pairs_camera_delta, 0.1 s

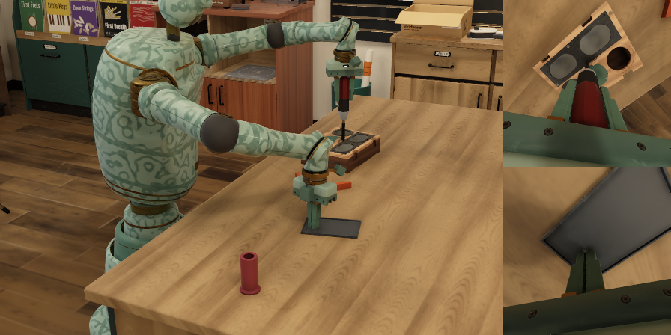R 164 147 1856, 0 94 34, 74 23 -63, 2. L 295 -226 2241, 3 93 38, -100 5 -4, 31. Base. Camera 855, -3 -93 -38

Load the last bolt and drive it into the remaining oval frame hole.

R: position x=+0 y=+1 z=+0 rotation rx=+0.0 ry=+0.0 rz=-0.1 grip=-2 | L: position x=+0 y=+0 z=-1 rotation rx=+0.6 ry=+0.1 rz=-0.3 grip=-13
